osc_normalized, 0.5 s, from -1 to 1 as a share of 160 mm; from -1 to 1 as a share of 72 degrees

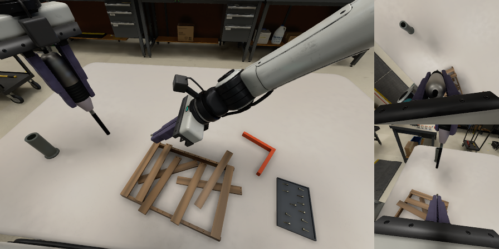R 404 125 155, 3 70 -71, 100 -4 0, 2. L 407 293 287, 1 -4 -100, 88 -48 2, 36. Base. Head 6 48. Camera 148 9 507, 66 7 -74, 11 -99 0

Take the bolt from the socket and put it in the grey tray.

[0.001, 0.002, -0.001, 0.000, 0.000, 0.000, 1.00, 0.001, -0.012, 0.034, 0.025, 0.002, -0.017, 1.00, 0.000, 0.000, 0.000, 0.000, 0.000]
